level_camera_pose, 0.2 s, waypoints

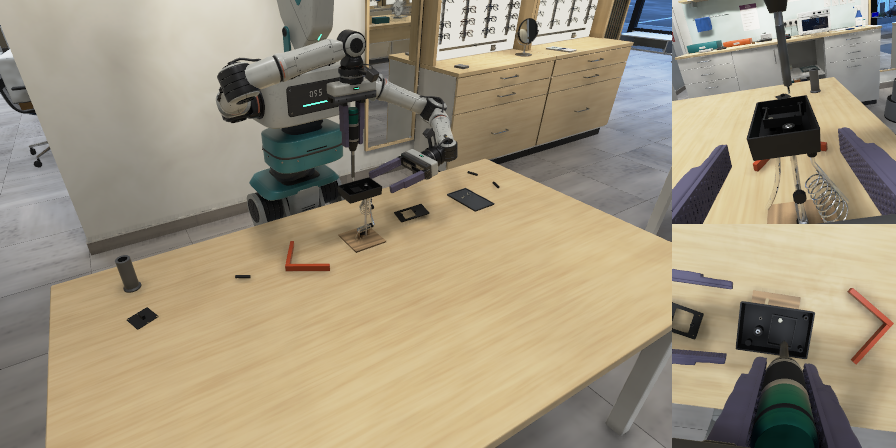R 34 444 1162, 0 100 -1, -88 0 -48, 34. L 128 591 1197, -86 17 -48, -48 0 88, 104. Base. Camera 784, -2 53 85, 100 3 0
R508611540500600499412500452034 L532648549414517452452500588104 B500500500

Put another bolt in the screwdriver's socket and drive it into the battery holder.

R508611540500600499412500452000 L532648549414518452452500588101
